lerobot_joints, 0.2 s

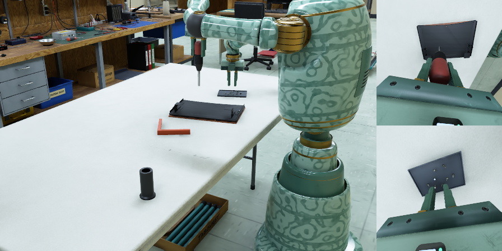R joints 81 48 -91 95 104 -91 -31, 500 -261 61, 0 1 -100, -96 -28 0, 21. L joints 102 11 -82 77 133 -123 13, 531 28 270, 0 0 -100, -100 9 0, 37. Torso joints 296. Base. Camera -323 1530 648, 48 -79 -38, -86 -51 -2
{"right_j1.pos": 81.1, "right_j2.pos": 48.0, "right_j3.pos": -91.4, "right_j4.pos": 95.1, "right_j5.pos": 103.7, "right_j6.pos": -91.2, "right_j7.pos": -30.6, "right_grip.pos": 19, "left_j1.pos": 101.9, "left_j2.pos": 11.3, "left_j3.pos": -82.2, "left_j4.pos": 76.9, "left_j5.pos": 133.5, "left_j6.pos": -122.6, "left_j7.pos": 13.3, "left_grip.pos": 33, "t1.pos": 296.0, "forward.pos": 0.0, "left.pos": 0.0, "turn_left.pos": 0.0}

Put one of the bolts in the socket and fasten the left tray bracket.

{"right_j1.pos": 78.4, "right_j2.pos": 50.6, "right_j3.pos": -89.8, "right_j4.pos": 95.9, "right_j5.pos": 102.0, "right_j6.pos": -90.6, "right_j7.pos": -50.4, "right_grip.pos": 19, "left_j1.pos": 102.0, "left_j2.pos": 11.3, "left_j3.pos": -82.2, "left_j4.pos": 76.9, "left_j5.pos": 133.6, "left_j6.pos": -122.7, "left_j7.pos": 13.3, "left_grip.pos": 24, "t1.pos": 296.1, "forward.pos": 0.0, "left.pos": 0.0, "turn_left.pos": 0.0}
